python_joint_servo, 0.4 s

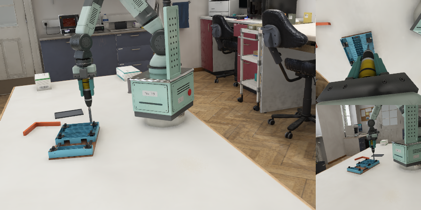R joints -26 30 29 127 -28 29 -46, 238 260 952, -1 1 -100, -84 -54 0, 34. Camera -783 1411 1347, 48 -83 -30, -87 -48 -6
arm.servo_j([-0.454, 0.518, 0.502, 2.220, -0.483, 0.502, -0.809])
arm.gripper.move(0.034)

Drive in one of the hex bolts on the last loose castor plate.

arm.servo_j([-0.588, 0.549, 0.440, 2.149, -0.527, 0.605, -0.707])
arm.gripper.move(0.000)
